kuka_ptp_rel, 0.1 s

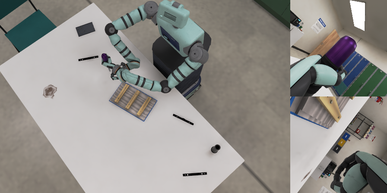R joints 92 37 -113 110 47 -124 93, 551 -156 124, 61 -75 -24, 78 63 0, 0, tips 15 33 90, 16 44 91, 6 37 59. L joints 65 9 -33 77 113 -33 40, 524 -191 359, -44 -89 10, -89 43 -12, 0, tips 30 -53 87, 16 -28 62, 5 -27 61. Torso joints 219. Base. Camera 830 697 1909, -19 -29 -94, -76 64 -5

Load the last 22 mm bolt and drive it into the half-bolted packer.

R: GRIP(0.5)
